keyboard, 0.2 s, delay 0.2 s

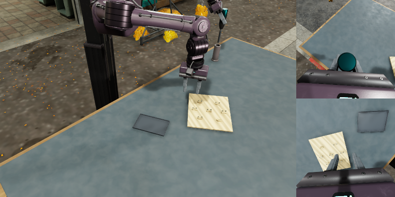R 184 616 808, 0 100 0, -95 0 30, 44. L 439 512 1331, 55 82 -15, -26 0 -97, 35. Base. Camera 772, 0 64 77, 100 1 0

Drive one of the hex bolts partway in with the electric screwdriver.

L> x35 B 0 2 -1.8
